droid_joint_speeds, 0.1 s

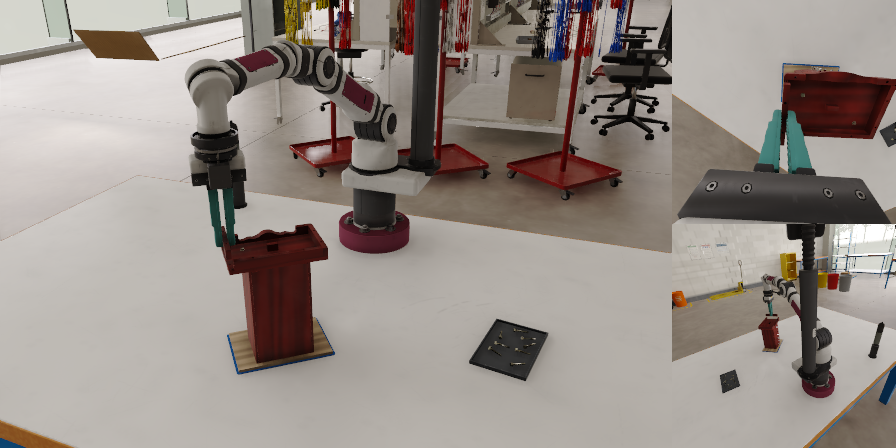R joints 6 52 41 -33 106 -78, 532 -60 228, 0 0 -100, -62 79 0, 7. Camera 1274 463 649, -83 -37 -41, -40 92 -2

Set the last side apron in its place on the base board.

[0.03, 0.20, -0.54, -0.20, 0.54, 0.66, 1.00]
